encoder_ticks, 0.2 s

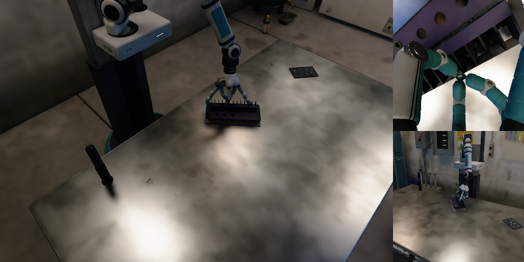R joints -32 51 102 -38 28 -65, 550 219 68, 20 -22 -95, -62 73 -30, 18, tips 0 -16 132, 103 -34 137, 10 14 132, -9 14 132, -105 -34 136. Torso joints 755. Base. Camera 1119 -578 973, -46 46 -76, 72 70 -1
1685,2630,3211,1619,2372,1309,18,0,-16,132,103,-34,137,10,14,132,-9,14,132,-105,-34,136,755,0,0,2048

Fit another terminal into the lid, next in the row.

1685,2636,3207,1615,2369,1314,3,0,-14,130,103,-34,137,8,12,130,-8,13,131,-107,-35,134,755,0,0,2048
